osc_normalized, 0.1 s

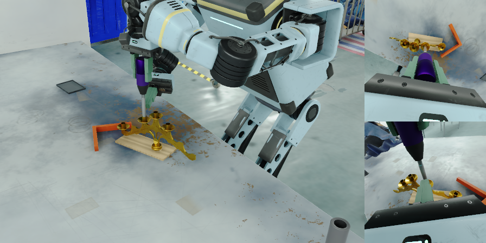R 485 23 896, 69 63 -34, 67 -74 0, 0. L 511 47 1003, 0 0 -100, 34 -94 0, 36. Base. Camera 1000 1012 1442, -48 -73 -48, -84 54 1

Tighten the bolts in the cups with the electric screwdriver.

[0.000, 0.000, 0.000, 0.000, 0.000, 0.000, 1.00, 0.000, 0.000, 0.000, 0.000, 0.000, 0.000, 0.99, 0.000, 0.000, 0.000]
